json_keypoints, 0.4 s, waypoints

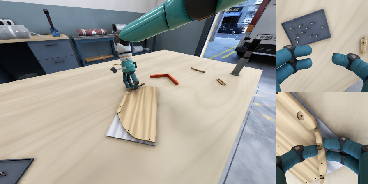R 508 -284 17, -31 2 -95, 95 -9 -31, 7, tips 0 -14 130, 12 9 130, -12 12 130. L 380 167 150, 0 0 -100, -83 -57 0, 30, tips 0 24 129, 12 -23 131, -12 -23 131. Base. Head -39 36. Camera 176 -55 291, 63 -51 -59, -62 -78 0
{"right": {"points": [545.3, -286.3, 131.5, 494.9, -282.6, 21.8, 520.9, -285.1, 13.2], "thumb": [0.0, -13.8, 129.5], "index": [11.5, 9.0, 130.4], "middle": [-11.5, 12.3, 130.2]}, "left": {"points": [379.9, 166.8, 270.1, 359.8, 152.8, 150.0, 400.9, 180.9, 150.2], "thumb": [0.0, 23.9, 129.3], "index": [11.5, -23.3, 131.0], "middle": [-11.5, -22.8, 130.5]}, "base": [0.0, 0.0, 0.000], "head": [-0.675, 0.629]}

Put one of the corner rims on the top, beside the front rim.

{"right": {"points": [543.9, -284.5, 127.2, 497.0, -281.5, 16.4, 515.9, -283.1, 10.1], "thumb": [0.0, -10.5, 128.0], "index": [11.5, 5.1, 127.6], "middle": [-11.5, 8.3, 128.4]}, "left": {"points": [380.3, 166.7, 269.9, 360.3, 151.5, 149.9, 401.3, 180.0, 149.9], "thumb": [0.0, 23.8, 129.3], "index": [11.5, -23.3, 131.1], "middle": [-11.5, -23.1, 131.0]}, "base": [-0.5, 0.0, 0.000]}
